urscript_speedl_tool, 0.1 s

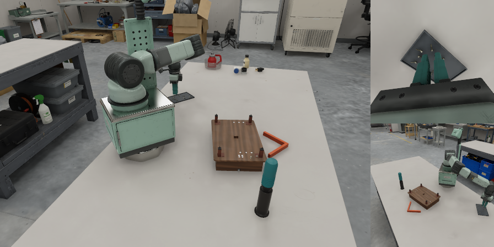R -75 654 1457, 0 100 0, 10 0 99, 13. Camera 697, -1 52 85, 100 2 0

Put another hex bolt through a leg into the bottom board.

speedl(in_tool([0.000, 0.004, 0.058, 0.00, 0.00, 0.00]), a=5)
rq_move(219)
